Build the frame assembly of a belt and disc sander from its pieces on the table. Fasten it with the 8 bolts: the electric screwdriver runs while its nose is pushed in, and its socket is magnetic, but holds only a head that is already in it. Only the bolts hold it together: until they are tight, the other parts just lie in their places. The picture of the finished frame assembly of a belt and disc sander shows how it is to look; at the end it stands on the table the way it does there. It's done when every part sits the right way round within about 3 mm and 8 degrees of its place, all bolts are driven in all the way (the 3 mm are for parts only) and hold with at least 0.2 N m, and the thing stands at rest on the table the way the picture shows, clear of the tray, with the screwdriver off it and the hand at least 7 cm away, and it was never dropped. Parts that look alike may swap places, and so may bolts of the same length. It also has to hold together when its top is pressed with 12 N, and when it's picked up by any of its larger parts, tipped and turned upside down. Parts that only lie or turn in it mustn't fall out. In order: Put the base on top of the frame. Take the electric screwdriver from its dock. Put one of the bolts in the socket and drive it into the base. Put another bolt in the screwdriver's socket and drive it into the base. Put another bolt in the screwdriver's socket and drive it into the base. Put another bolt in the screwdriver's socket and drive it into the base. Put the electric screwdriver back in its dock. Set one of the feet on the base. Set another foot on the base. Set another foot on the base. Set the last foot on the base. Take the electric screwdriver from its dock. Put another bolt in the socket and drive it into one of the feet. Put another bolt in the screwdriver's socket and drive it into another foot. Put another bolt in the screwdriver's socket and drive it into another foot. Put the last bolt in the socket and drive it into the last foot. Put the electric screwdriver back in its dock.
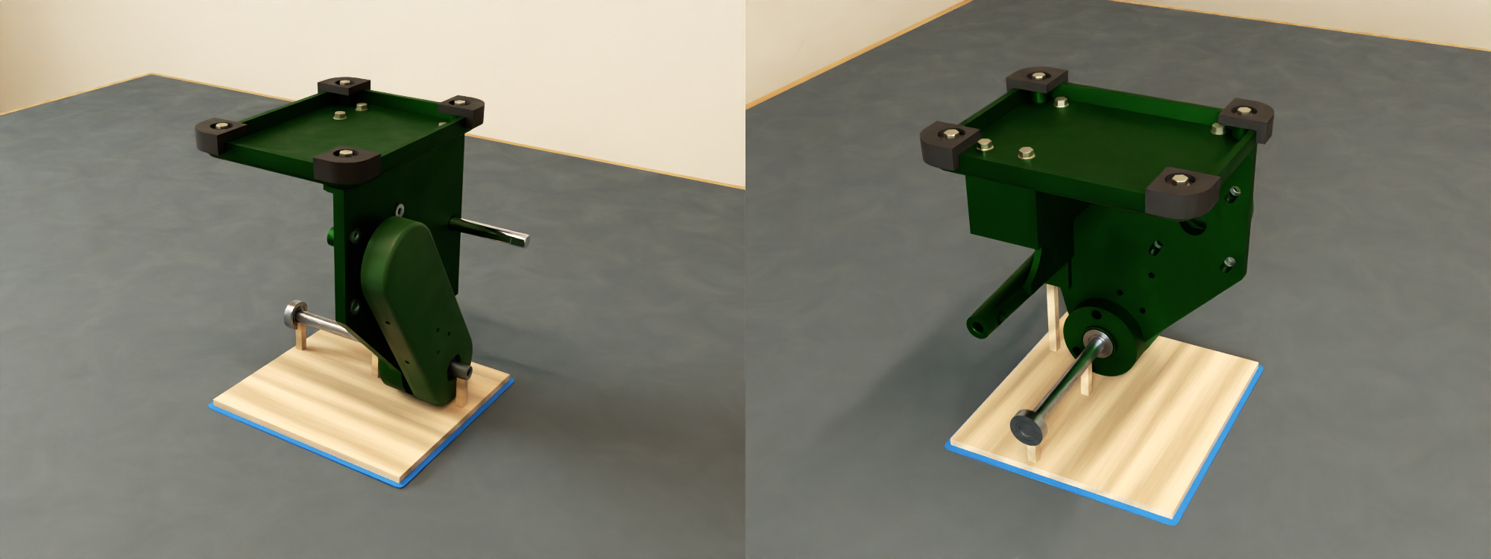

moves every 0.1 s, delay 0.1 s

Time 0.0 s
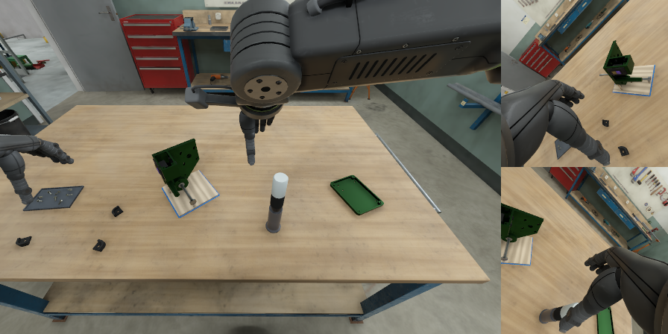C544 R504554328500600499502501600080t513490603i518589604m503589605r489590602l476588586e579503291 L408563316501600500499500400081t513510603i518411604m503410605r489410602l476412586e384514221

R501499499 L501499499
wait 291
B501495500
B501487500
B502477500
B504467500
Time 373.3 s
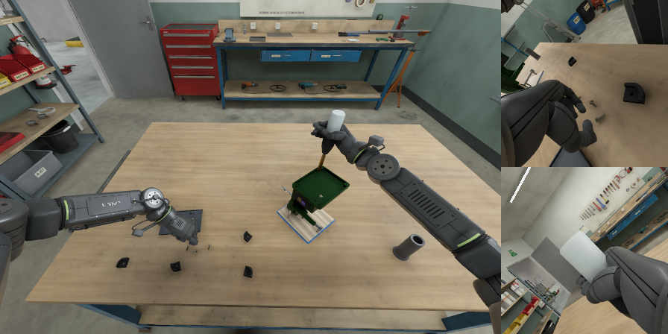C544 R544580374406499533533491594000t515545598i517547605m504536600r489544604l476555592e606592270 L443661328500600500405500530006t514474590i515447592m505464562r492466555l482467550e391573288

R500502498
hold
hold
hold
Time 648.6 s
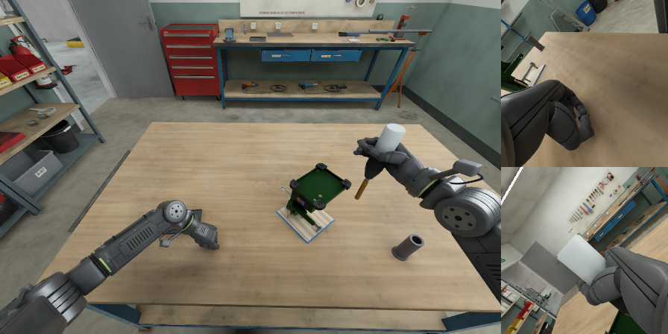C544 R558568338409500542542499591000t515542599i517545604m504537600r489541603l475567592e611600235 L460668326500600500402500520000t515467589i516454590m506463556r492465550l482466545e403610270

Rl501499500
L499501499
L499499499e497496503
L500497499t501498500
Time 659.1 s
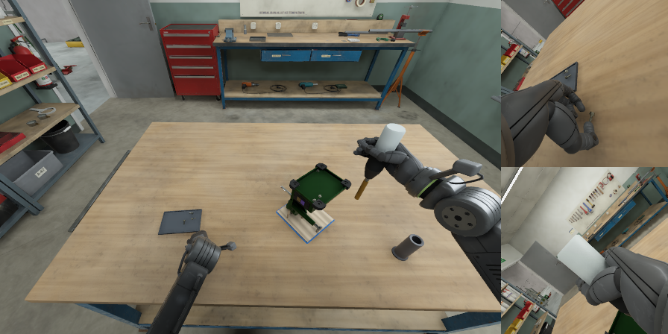C544 R558568339409500542542500591000t515542599i517545604m504537600r489541603l475564592e611600235 L458667324500600501548501412011t515477590i515444592m506463562r492466555l482467550e438631234

hold
hold
L499500499
Rl499500500
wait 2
Rl500499500 Li499500500
Rl501499500 L499501499t500497500i500503500
Lt500498500i500502500
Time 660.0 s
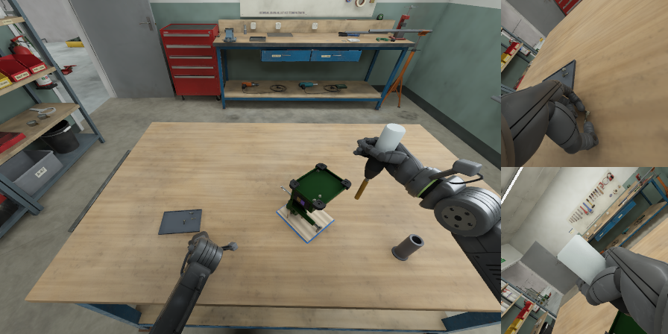C544 R558568339409500542542500591000t514542599i517545604m504537600r489541603l475564592e611600235 L458668324500600500549500413010t515477590i514445591m506463562r492466555l482467550e439631234

Lt500496499i501504499m500500499r500500498l500500498
Lt500494498i501506498m500500497l501500498
Lt500494498r500500497
Li500504498m500500497l501499498
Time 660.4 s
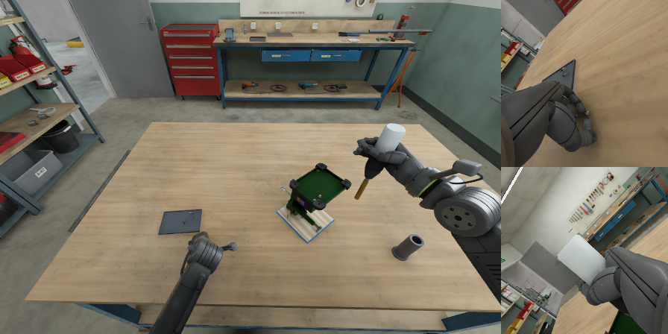C544 R558568339409500542542500591000t514542599i517545604m504537600r489541603l476564592e611600235 L458668324500600500549500413001t515471589i515450590m506463560r492466553l482467548e439631234

L499500499t500497499i500503499m500500497r500500498l501500498
Rr501498499 L499501499t500497499r500500498
Lt500498500i500502500m500500497r500500498l500500498
Lt500500501i500500501r500500498l500500498
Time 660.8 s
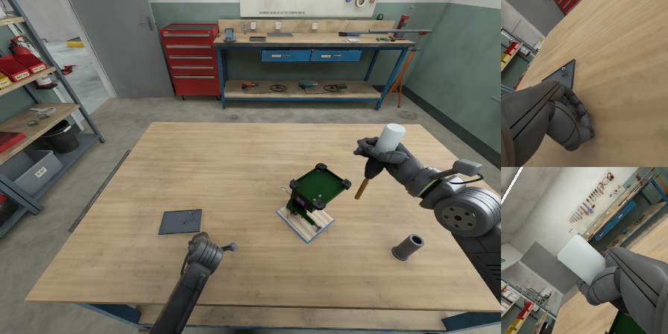C544 R558568339409500542542500591000t514542599i517545604m504537600r490541602l476564592e611600235 L458669324500600500549500413000t515467588i516453589m506463556r492466551l483467546e439631234

Lt500502501i500499501
Rr500499500 L500501499t500502501i500498501m500500501r499500500l501500500
Lt500501502i500499503m500500507r499500506l500500505
Rl499500500 Lt500499501i500499502r500500505
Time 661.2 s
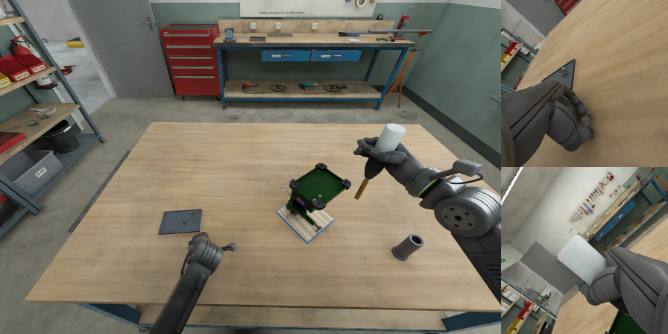C544 R558568339409500542542499591000t514542599i517545604m504537600r490541603l476564592e611600235 L458668324500600501549500413000t515468589i516453589m506463557r492467551l483467546e439631234

Rr500498499 Lt500497499i500502500m500500503r500499502l500500502
Rr500497499 Lt500494498i500504499m500500497r500500498l500500498
Rl501500500 L499502500m500500497
Rl501499500 Lm500500497r500500498
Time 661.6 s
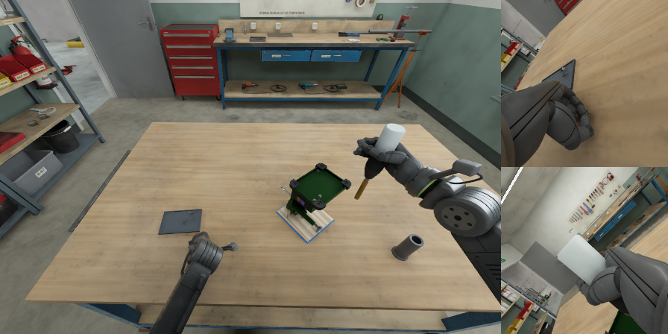C544 R558568339409500542542500591000t514542599i517545604m504537600r489541602l475564592e611600235 L458668324500600501549500413000t515466589i516453590m506463559r492467553l482467547e439631234

Rr501500500 Li501504499m500500497r500500498l501499498
Lr500500498
Lt501496498m500500497r500500498l500499498
Rr500498499 L500502499r500500498l500500498
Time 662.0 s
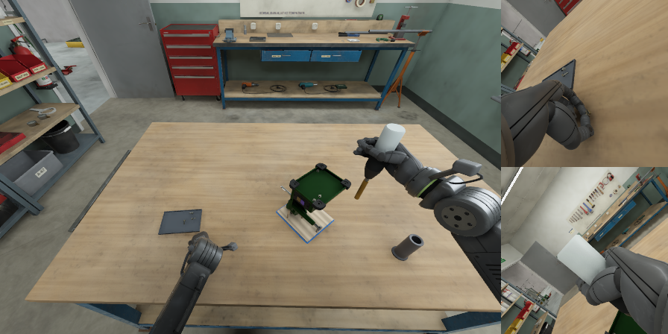C544 R558568339409500542542499591000t514542599i517545604m504537600r490542603l476563592e611600235 L458668324500600501549501413000t515466589i516454590m506463555r492467550l483466545e439631234

Rt507525482 Lm500500498r500499498l500500498
Lm500499498
Lr500499499l500499499e543499485
Rt507525483 Lr500499499
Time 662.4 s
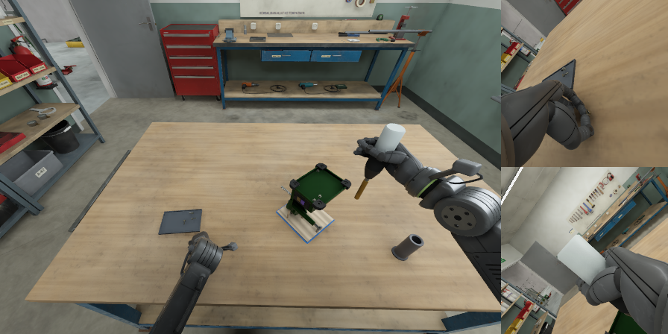C544 R558568339409500542542499591000t515542598i517545604m504537600r490541602l476563592e611600235 L458668325501600501549501413000t515466589i516454590m506462553r492466548l482466544e442631233

Li500504498
hold
Rr500499500 Lr499499499
Lt501496499
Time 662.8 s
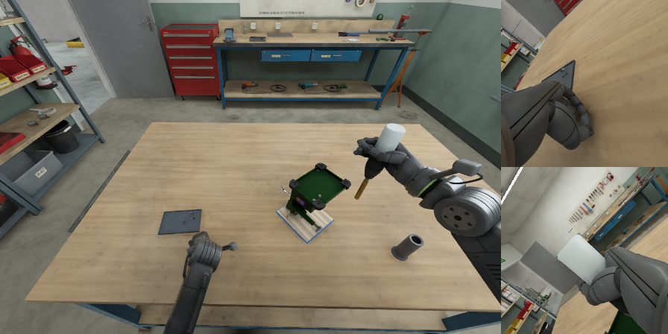C544 R558568339409500542542500591000t515542599i517545604m504537600r490541602l476563592e610600235 L458668325500600501549501413000t515466589i516454590m506462553r492465548l482465543e449631231

Lt501497499i501504499
Rr500498499 Li501503499
Lt500498500
Li500503499
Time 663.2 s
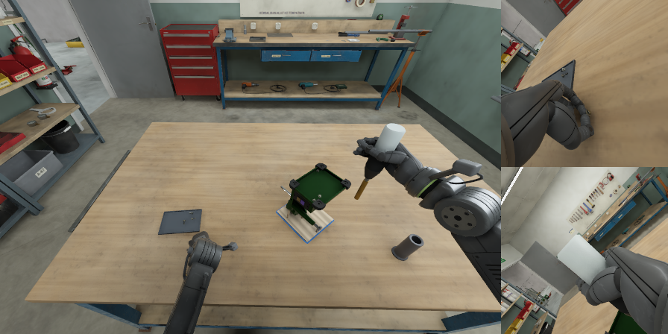C544 R558568339409500542542499591000t515542599i517545604m504537600r489541602l476563592e611600235 L458668324500600501549501413000t515466589i516454590m506462553r491464547l482465543e449631231

hold
hold
Lt501498499m500500501
hold
